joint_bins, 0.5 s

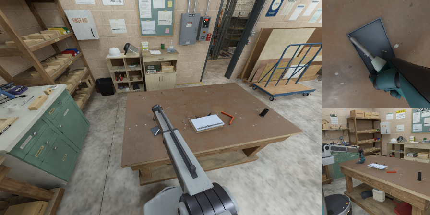R joints -6 77 231 -21 -93 -31, 655 -23 28, -62 -64 -46, 45 20 -87, 0, tips 36 65 101, 19 31 74, 5 28 74, -8 26 68, -20 27 68. Torso joints 645. Base. Camera 37 156 872, 73 -13 -67, -18 -98 0

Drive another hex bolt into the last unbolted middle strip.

127 128 128 128 128 129 0 128 128 128 127 129 127 128 128 128 128 128 128 128 127 128 128 128 128 128
